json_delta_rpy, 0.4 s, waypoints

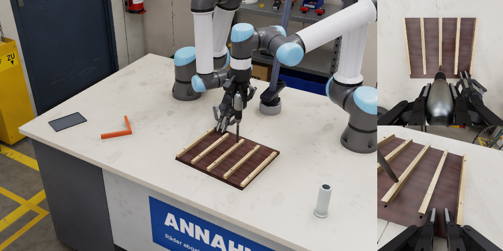R 292 -96 39, 69 1 -72, 16 -98 14, 14. L 358 10 222, 0 0 -100, -10 -100 0, 35. Camera 1658 630 1026, -71 -46 -54, -54 84 -2

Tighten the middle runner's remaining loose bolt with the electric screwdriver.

{"right": {"position": {"x": 0.9, "y": 0.1, "z": -2.8}, "rotation": {"roll": -0.2, "pitch": 0.8, "yaw": -0.7}, "grip": 0.17}, "left": {"position": {"x": 0.1, "y": -0.1, "z": -5.7}, "rotation": {"roll": -0.1, "pitch": 0.1, "yaw": -0.1}, "grip": 0.30}}
